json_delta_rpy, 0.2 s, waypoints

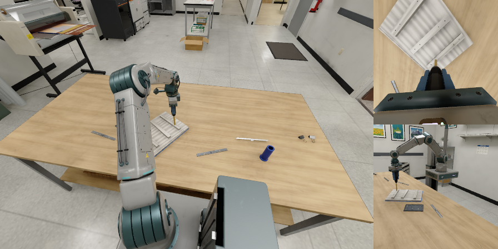R 145 -612 160, 0 1 -100, 33 -94 0, 29. Base. Head -80 47. Camera -63 72 785, 12 -67 -73, -98 -17 0

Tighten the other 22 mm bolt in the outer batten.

{"arm": {"position": {"x": 0.5, "y": -0.1, "z": 9.9}, "rotation": {"roll": -0.1, "pitch": 0.2, "yaw": 0.1}, "grip": 0.18}}
